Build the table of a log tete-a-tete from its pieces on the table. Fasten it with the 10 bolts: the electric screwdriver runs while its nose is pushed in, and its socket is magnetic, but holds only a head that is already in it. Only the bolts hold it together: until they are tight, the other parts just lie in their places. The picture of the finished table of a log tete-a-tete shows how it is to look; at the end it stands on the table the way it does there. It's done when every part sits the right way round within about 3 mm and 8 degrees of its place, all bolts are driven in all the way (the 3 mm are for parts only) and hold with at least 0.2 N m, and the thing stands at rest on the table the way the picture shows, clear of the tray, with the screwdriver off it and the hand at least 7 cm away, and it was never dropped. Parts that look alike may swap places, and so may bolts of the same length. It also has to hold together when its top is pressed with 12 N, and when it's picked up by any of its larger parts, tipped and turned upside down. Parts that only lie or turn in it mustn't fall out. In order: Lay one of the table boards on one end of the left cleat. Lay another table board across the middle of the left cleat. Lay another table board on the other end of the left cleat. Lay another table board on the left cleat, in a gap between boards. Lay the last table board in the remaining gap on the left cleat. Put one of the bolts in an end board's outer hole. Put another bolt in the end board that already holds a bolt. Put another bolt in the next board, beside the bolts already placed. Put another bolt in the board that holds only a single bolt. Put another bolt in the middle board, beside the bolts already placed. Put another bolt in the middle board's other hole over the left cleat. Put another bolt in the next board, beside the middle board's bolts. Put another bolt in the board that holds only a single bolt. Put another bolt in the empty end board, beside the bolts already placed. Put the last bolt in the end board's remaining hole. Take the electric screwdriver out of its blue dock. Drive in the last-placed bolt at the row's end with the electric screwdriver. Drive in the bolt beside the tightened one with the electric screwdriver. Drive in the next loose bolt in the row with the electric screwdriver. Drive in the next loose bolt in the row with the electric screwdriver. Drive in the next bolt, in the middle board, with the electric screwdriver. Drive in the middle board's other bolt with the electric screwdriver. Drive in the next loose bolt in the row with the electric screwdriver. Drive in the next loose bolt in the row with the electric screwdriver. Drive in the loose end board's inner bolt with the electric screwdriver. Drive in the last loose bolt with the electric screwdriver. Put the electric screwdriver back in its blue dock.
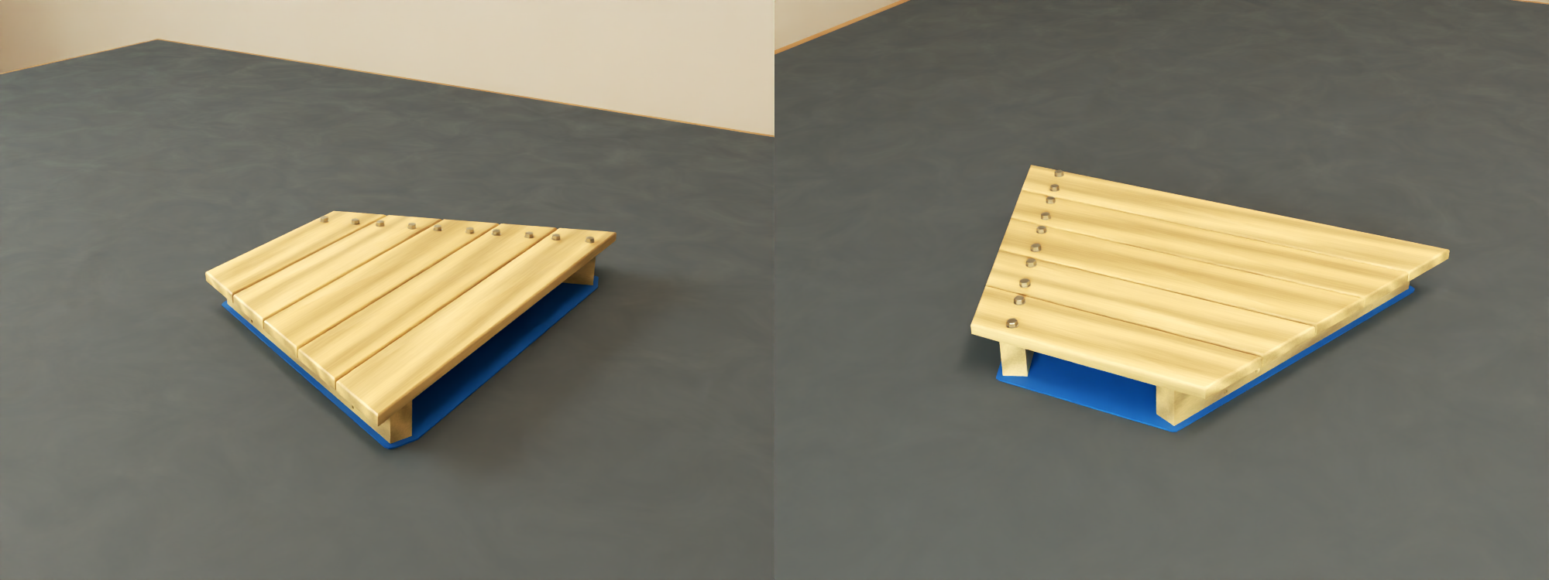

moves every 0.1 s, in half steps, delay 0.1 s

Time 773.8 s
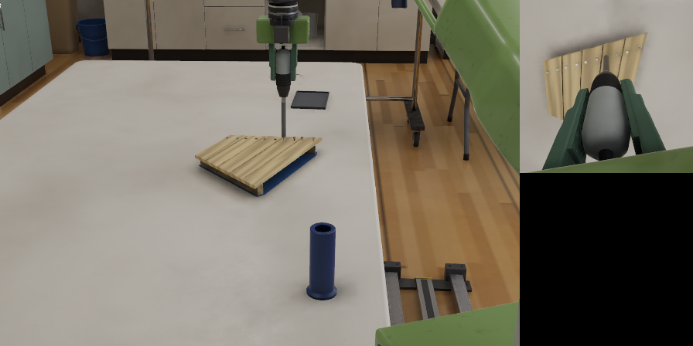C524 R508615638500600499599500487032e542501541

R500512500
R500512500
hold
R500510500
hold
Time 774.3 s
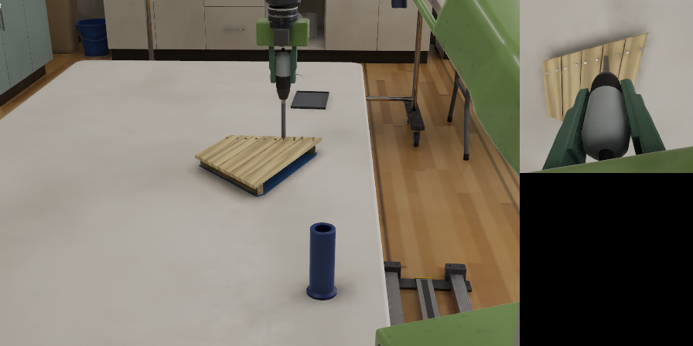C524 R508616639500600499599500487032e542501542

hold
hold
hold
hold
hold
